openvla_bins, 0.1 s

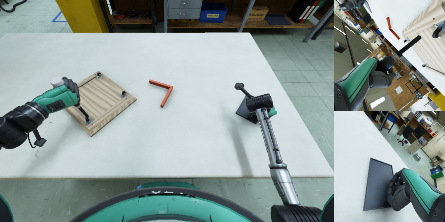R 403 18 661, 7 51 86, 89 -42 18, 0, tips 18 41 104, 19 54 106, 7 43 66, -10 40 59, -21 40 54. L -340 -97 494, -27 -75 60, -95 12 -28, 0, tips 35 -64 102, 20 -39 66, 6 -37 67, -9 -33 62, -22 -32 59. Base. Head 0 52. Camera 561, 0 -54 -84

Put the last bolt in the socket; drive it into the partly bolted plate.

128 128 128 128 128 128 0 128 127 129 128 129 129 128 128 128 128 128 128 128 128 127 128 128 128 128 128 128 0 128 128 128 128 128 128 128 128 128 128 128 128 128 128 128 128 128 128 128 128
